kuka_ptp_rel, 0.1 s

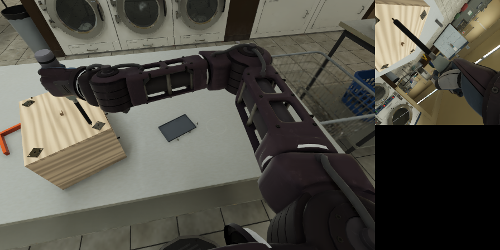R joints 87 28 -87 116 12 -52 -13, 567 72 395, 100 -1 -8, 0 99 -14, 0, tips 29 53 86, 16 30 59, 5 29 59, -8 25 55, -18 25 53. Torso joints 688. Base. Head -26 51. Camera 116 -32 643, 56 -27 -78, -44 -90 0

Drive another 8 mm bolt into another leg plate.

PTP_REL {A1 0.05, A2 -0.09, A3 0.01, A4 0.17, A5 -0.01, A6 -0.26, A7 0.01}
SET_base({forward 0.3, left -0.3, turn_left 0.07})
